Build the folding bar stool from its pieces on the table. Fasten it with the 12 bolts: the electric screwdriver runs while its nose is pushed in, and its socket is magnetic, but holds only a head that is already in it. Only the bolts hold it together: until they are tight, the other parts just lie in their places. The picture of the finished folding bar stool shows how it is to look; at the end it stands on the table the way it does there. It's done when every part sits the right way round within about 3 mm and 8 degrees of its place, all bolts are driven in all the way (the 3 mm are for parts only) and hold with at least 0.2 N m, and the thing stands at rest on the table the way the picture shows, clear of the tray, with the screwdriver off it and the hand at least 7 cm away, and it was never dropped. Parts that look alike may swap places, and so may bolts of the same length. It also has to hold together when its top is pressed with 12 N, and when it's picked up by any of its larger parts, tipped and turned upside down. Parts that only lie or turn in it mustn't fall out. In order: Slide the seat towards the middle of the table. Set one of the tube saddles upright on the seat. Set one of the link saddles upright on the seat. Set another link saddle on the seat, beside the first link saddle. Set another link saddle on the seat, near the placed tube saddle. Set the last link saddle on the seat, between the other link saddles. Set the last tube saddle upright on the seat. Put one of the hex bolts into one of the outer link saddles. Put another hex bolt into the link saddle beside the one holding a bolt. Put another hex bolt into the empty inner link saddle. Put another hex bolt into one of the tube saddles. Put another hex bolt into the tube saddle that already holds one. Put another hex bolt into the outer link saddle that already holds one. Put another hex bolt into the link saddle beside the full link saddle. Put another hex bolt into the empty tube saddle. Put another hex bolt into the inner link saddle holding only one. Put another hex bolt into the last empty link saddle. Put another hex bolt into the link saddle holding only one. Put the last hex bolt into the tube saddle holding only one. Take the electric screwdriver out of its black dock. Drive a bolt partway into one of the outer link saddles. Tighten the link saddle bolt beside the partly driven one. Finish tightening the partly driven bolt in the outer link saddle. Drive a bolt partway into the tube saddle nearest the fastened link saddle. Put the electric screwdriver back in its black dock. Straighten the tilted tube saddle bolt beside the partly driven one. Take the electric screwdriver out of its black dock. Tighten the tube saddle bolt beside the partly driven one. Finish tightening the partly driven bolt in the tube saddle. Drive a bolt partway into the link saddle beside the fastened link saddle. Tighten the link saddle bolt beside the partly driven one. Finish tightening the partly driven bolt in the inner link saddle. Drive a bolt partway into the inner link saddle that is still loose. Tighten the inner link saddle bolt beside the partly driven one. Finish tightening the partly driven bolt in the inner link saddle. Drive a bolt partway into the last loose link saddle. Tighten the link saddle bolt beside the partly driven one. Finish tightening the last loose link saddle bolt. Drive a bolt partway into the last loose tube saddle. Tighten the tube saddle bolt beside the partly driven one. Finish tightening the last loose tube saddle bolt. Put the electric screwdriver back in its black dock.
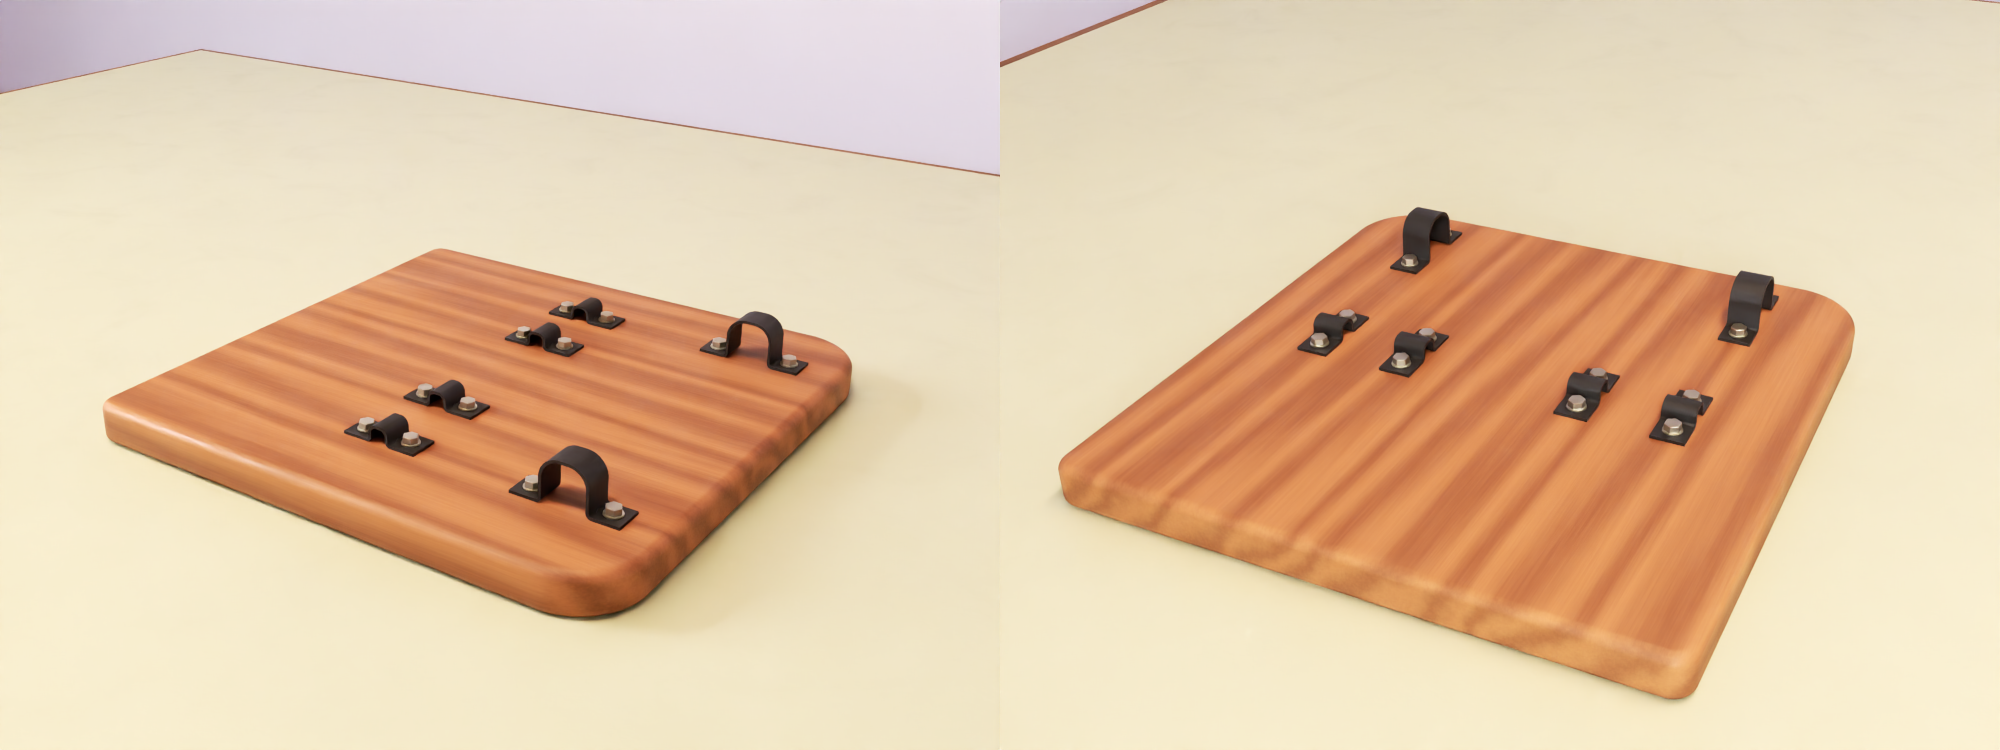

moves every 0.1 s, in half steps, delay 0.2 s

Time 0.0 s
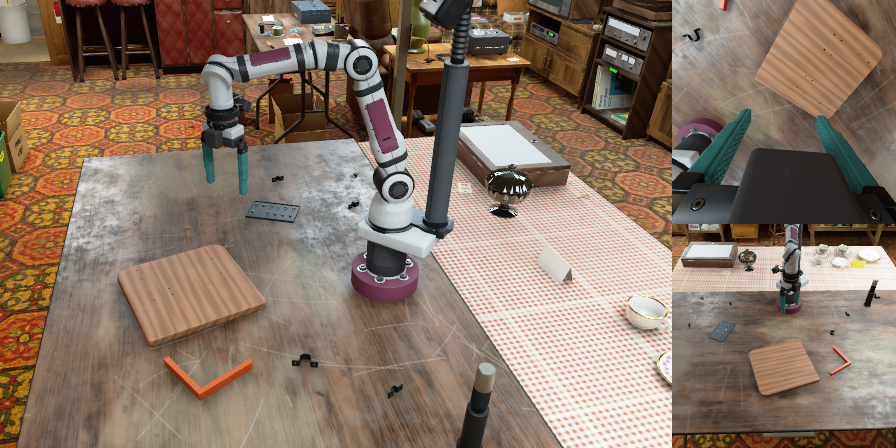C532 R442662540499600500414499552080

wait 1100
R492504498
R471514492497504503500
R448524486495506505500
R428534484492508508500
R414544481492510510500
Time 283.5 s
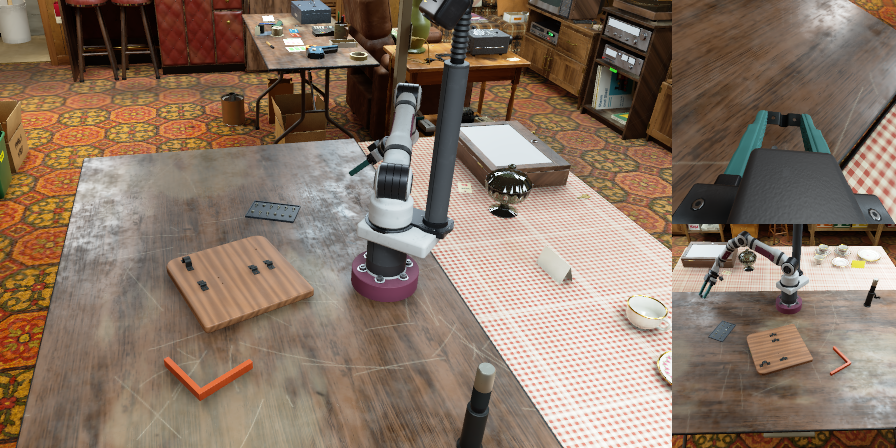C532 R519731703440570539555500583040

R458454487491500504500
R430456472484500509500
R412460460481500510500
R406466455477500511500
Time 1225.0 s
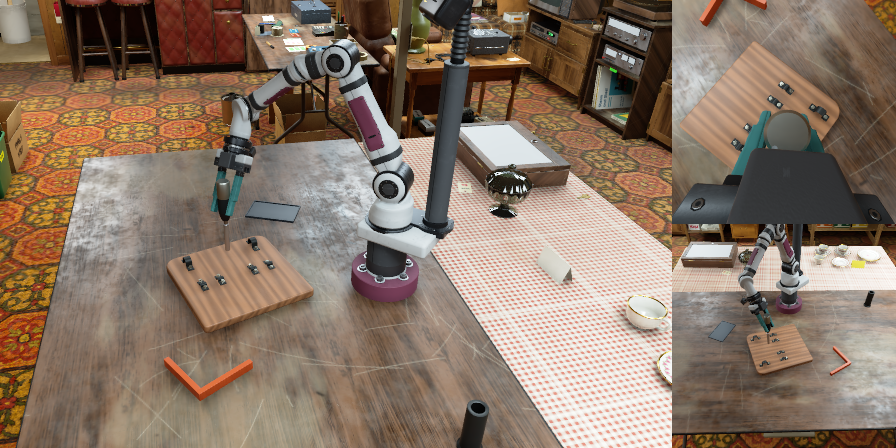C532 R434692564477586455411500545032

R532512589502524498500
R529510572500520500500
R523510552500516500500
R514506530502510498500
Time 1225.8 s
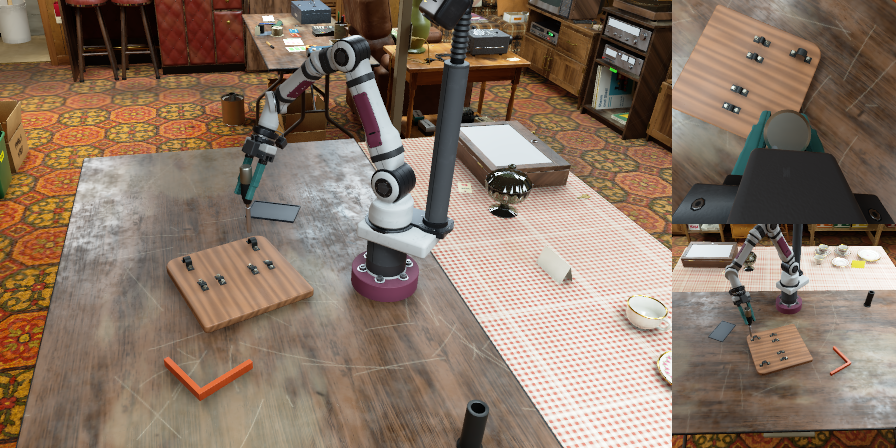C532 R443695589467587462424500565032

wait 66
R500502500
R500510500
R500514500
R500512500
R500510500
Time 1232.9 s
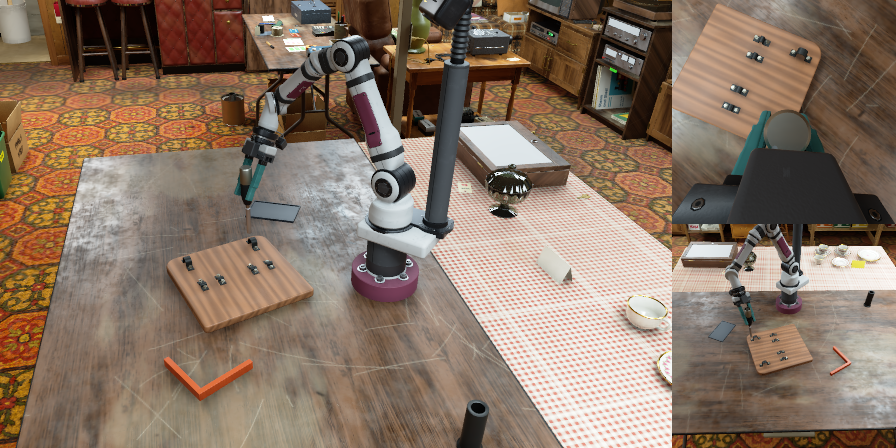C532 R442697589467587462424500565032

R500510500
R500506500
hold
hold
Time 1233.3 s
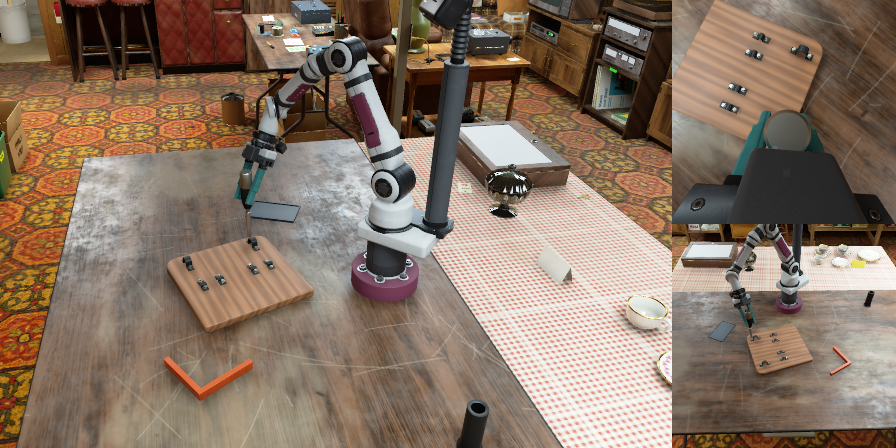C532 R442699589467587462424500565032

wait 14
R502498498
hold
hold
hold
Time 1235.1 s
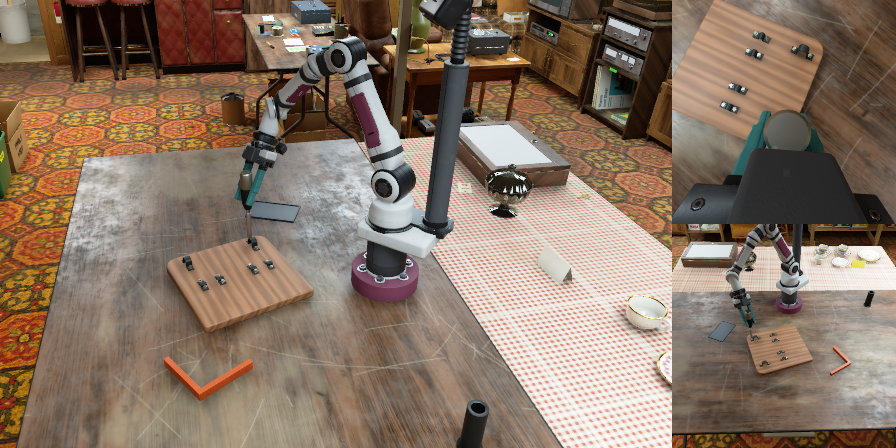C532 R443699589467587462424500565032

R500500500
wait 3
R500502500
R500510500
R500510500
hold
hold
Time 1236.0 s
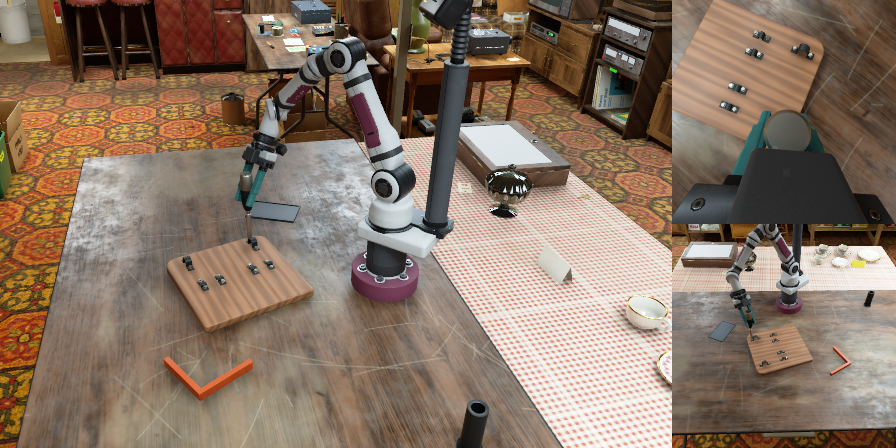C532 R443701589467587462424500565032

hold
hold
hold
hold
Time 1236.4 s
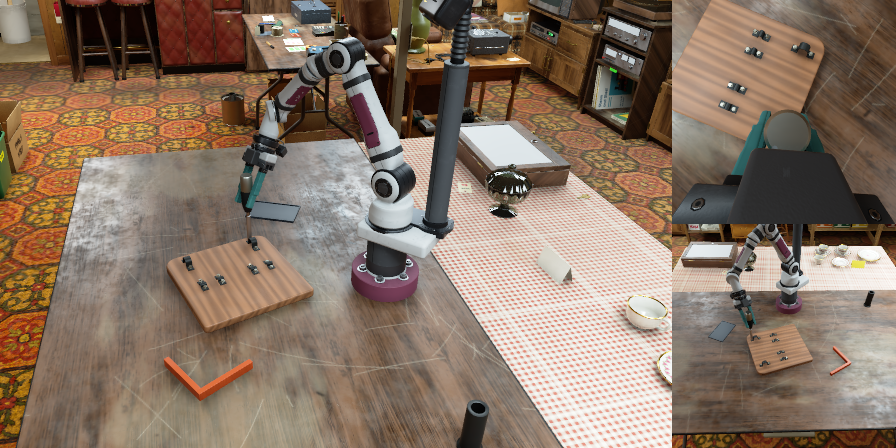C532 R443701589467587462424500565032

hold
R502500500
hold
hold
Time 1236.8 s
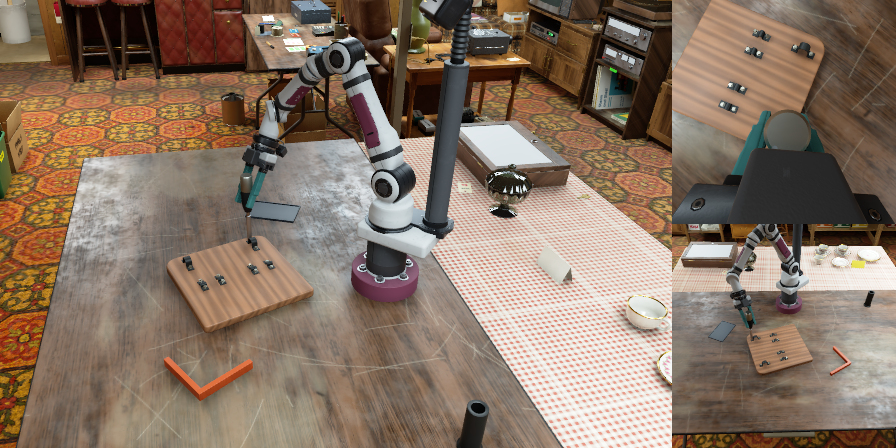C532 R443701589467587462424500565032

hold
hold
R500500500
hold
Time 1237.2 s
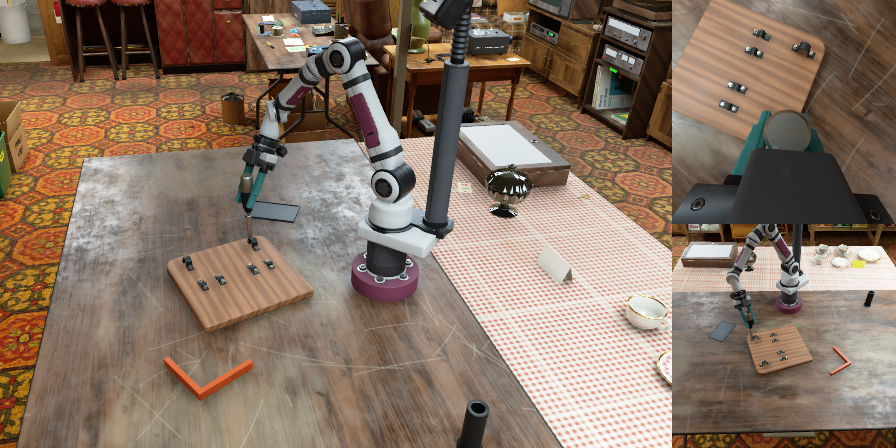C532 R443701589467587462424500565032

hold
hold
hold
hold
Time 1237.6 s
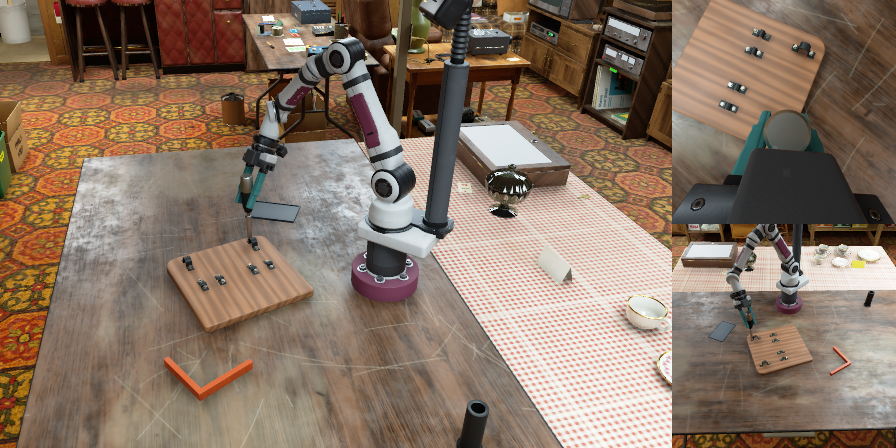C532 R443702589467587462424500565032

hold
hold
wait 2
R498498500
hold
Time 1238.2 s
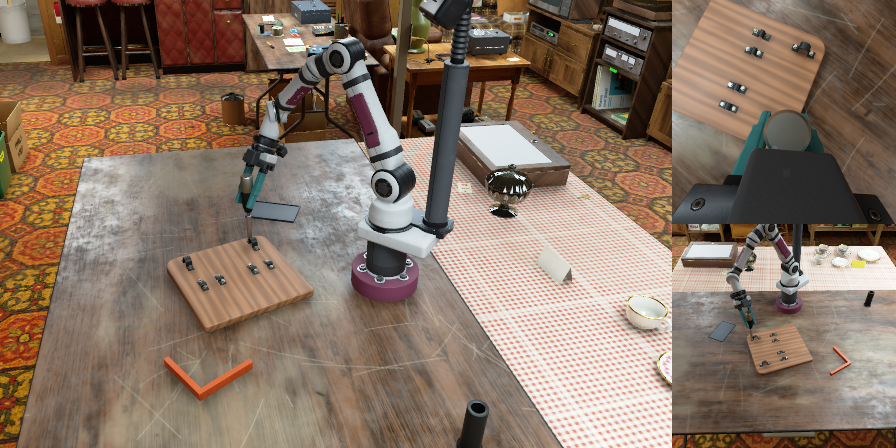C532 R443702589467587462424500565032

hold
hold
hold
hold
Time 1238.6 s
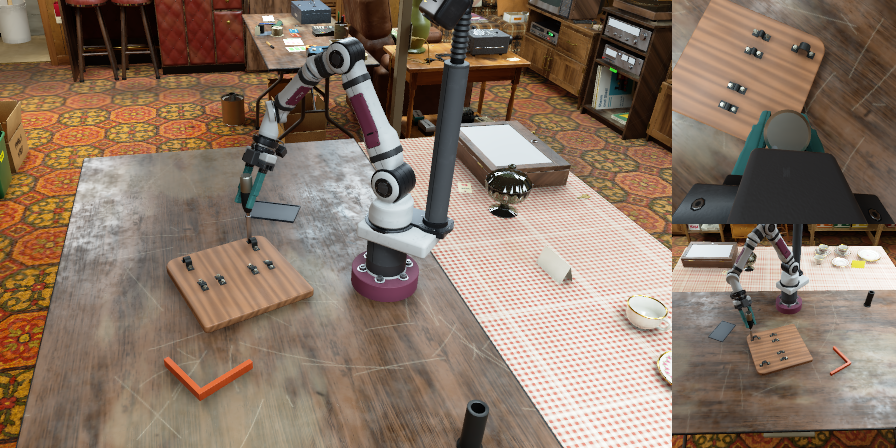C532 R443702589467587462424500565032

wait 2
R500500500
R500504500
R500506500
hold
R500504500
hold
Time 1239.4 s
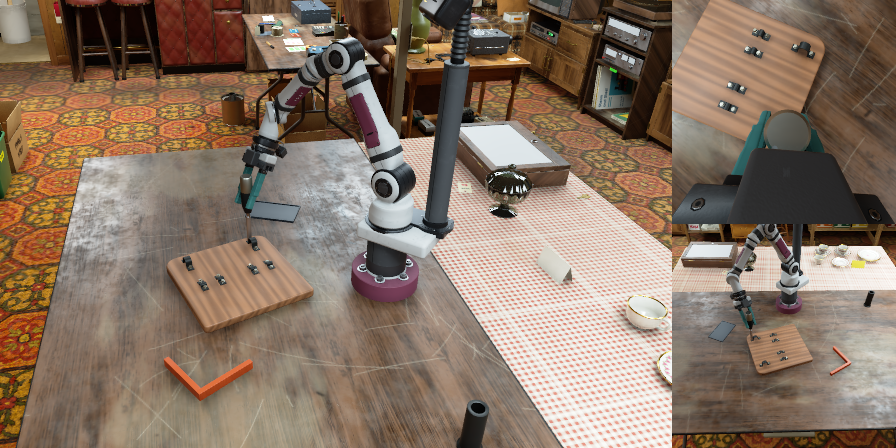C532 R442702589467587462424500565032

hold
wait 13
R500504500
R500506500
hold
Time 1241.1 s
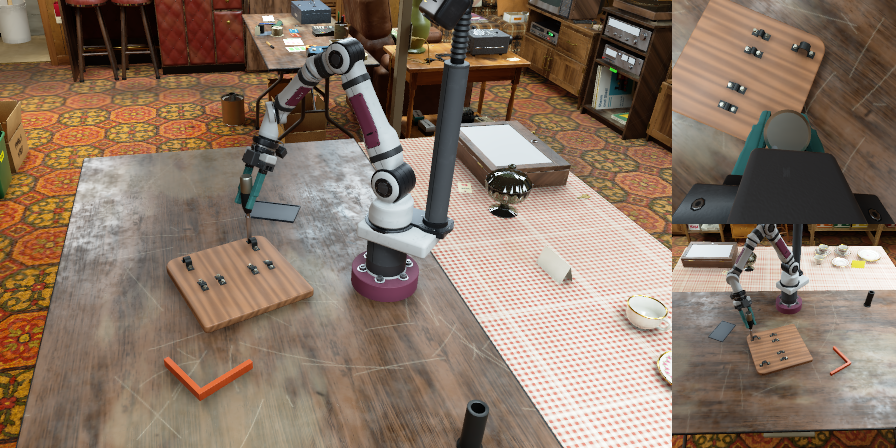C532 R442702589467587462424500565032

hold
hold
hold
hold
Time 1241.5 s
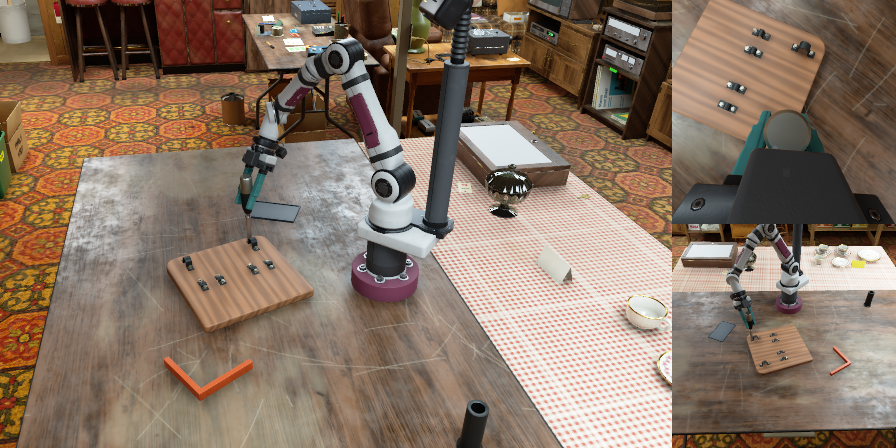C532 R442702589467587462424500565032

hold
hold
hold
hold
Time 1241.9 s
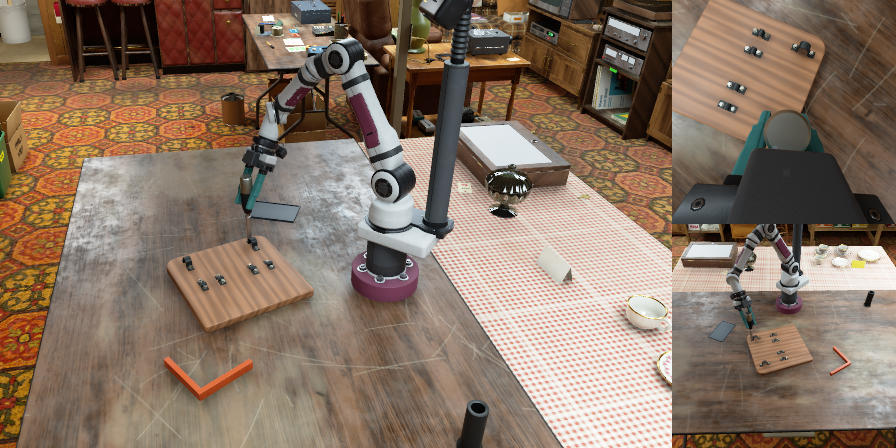C532 R442702589467587462424500565032

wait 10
R500506500
hold
hold
hold
hold
hold
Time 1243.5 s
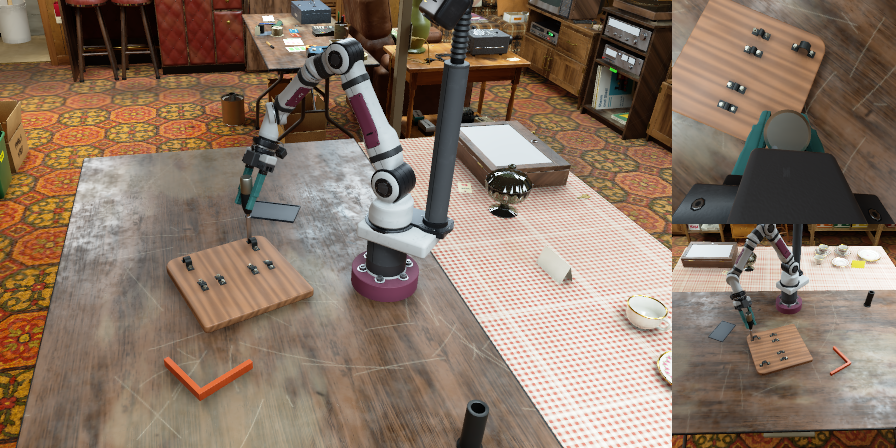C532 R443703589467587462424500565032

hold
hold
hold
hold
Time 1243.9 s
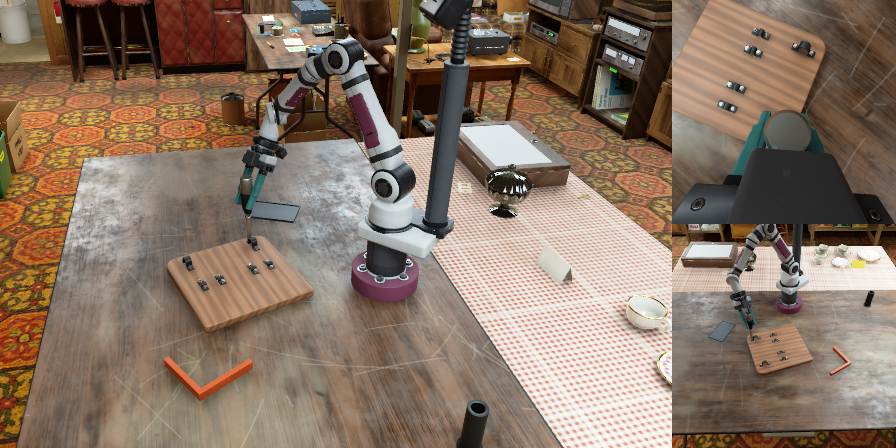C532 R443703589467587462424500565032

hold
hold
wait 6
R500506500
hold
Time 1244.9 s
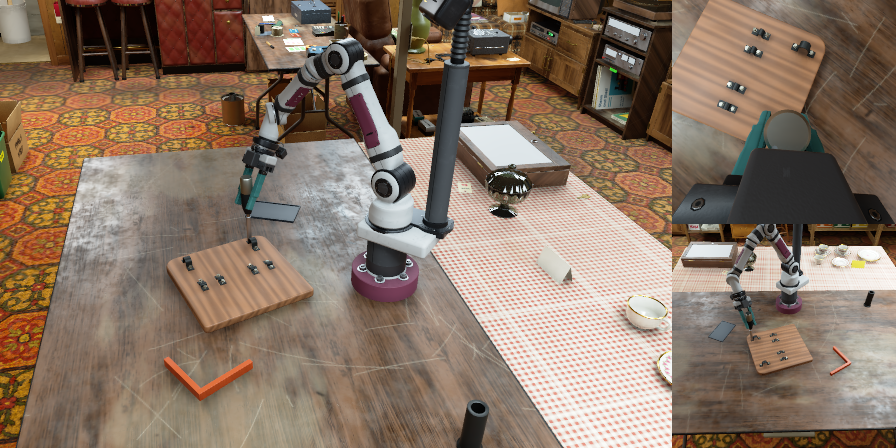C532 R443703589467587462424500565032

R500506500
hold
R498506500
hold
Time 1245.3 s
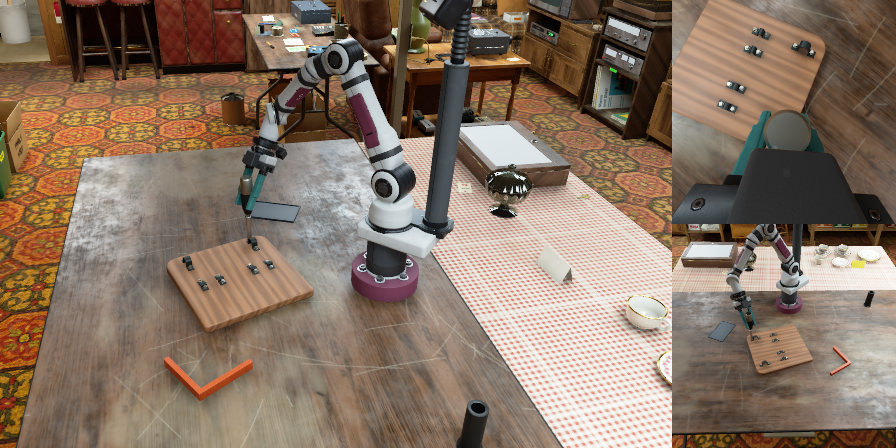C532 R443703589467586462424500565032

R500506500
hold
hold
R500506500
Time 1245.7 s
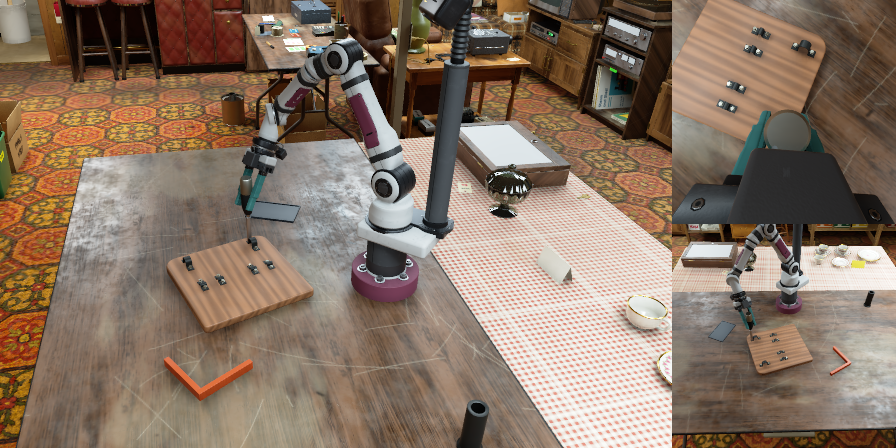C532 R442703589467587462424500565032

hold
hold
hold
R498506500
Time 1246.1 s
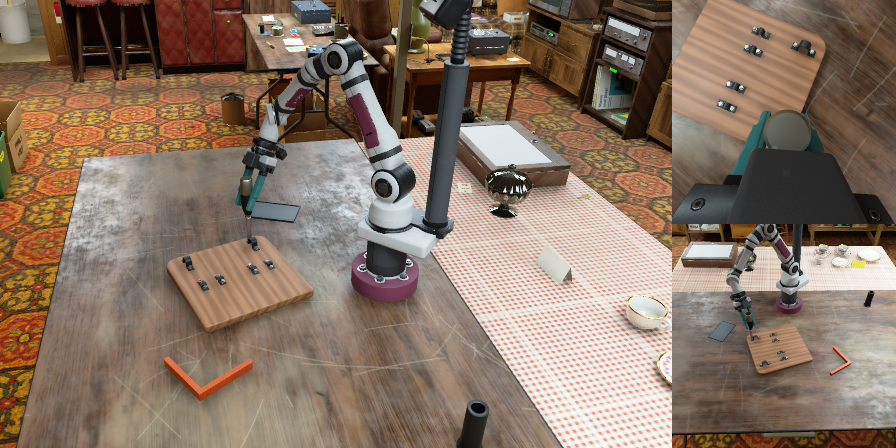C532 R443703589467586462424500565032

hold
hold
hold
hold
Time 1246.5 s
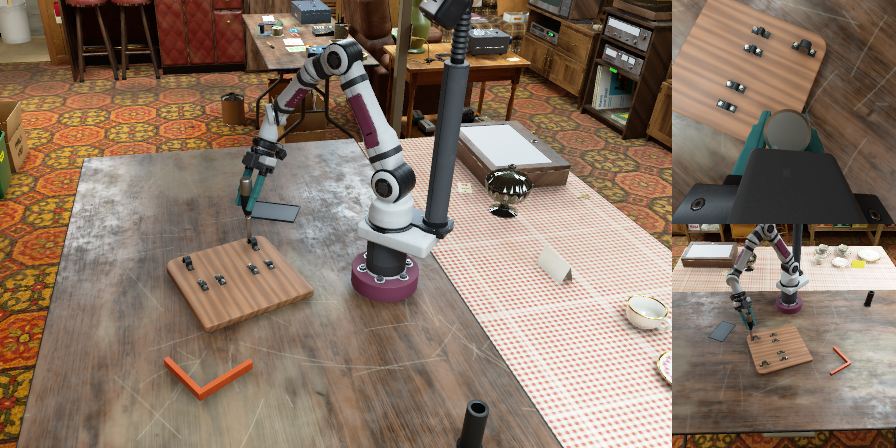C532 R442704589468587462424500565032

hold
hold
hold
hold
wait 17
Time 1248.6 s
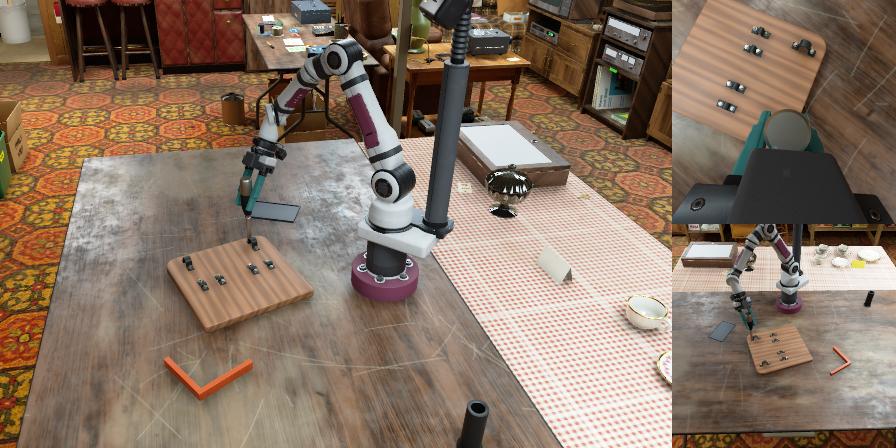C532 R442704589468587462424500565032

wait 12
R500494500
R500480500
R500472500
R500464500
